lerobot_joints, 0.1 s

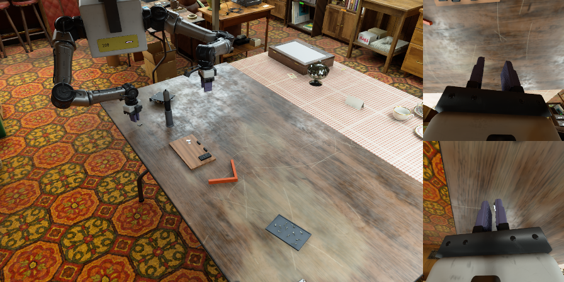R joints 57 15 -109 114 49 -81 66, 272 4 43, 0 0 -100, -66 75 0, 11. L joints 51 60 -46 109 75 -104 130, 480 367 283, 0 0 -100, -100 -1 0, 35. Torso joints 720. Base. Camera 1881 -34 1083, -76 23 -62, 30 95 -2
{"right_j1.pos": 57.2, "right_j2.pos": 15.4, "right_j3.pos": -109.0, "right_j4.pos": 113.8, "right_j5.pos": 49.4, "right_j6.pos": -80.8, "right_j7.pos": 66.5, "right_grip.pos": 12, "left_j1.pos": 51.0, "left_j2.pos": 59.7, "left_j3.pos": -45.8, "left_j4.pos": 108.5, "left_j5.pos": 75.0, "left_j6.pos": -103.9, "left_j7.pos": 130.4, "left_grip.pos": 37, "t1.pos": 720.4, "forward.pos": 0.0, "left.pos": 0.0, "turn_left.pos": 0.0}

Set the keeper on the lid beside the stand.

{"right_j1.pos": 56.4, "right_j2.pos": 15.4, "right_j3.pos": -109.4, "right_j4.pos": 112.4, "right_j5.pos": 48.4, "right_j6.pos": -79.8, "right_j7.pos": 65.9, "right_grip.pos": 12, "left_j1.pos": 51.0, "left_j2.pos": 59.7, "left_j3.pos": -45.8, "left_j4.pos": 108.5, "left_j5.pos": 75.0, "left_j6.pos": -103.9, "left_j7.pos": 130.4, "left_grip.pos": 37, "t1.pos": 720.4, "forward.pos": 0.0, "left.pos": -0.1, "turn_left.pos": 0.0}
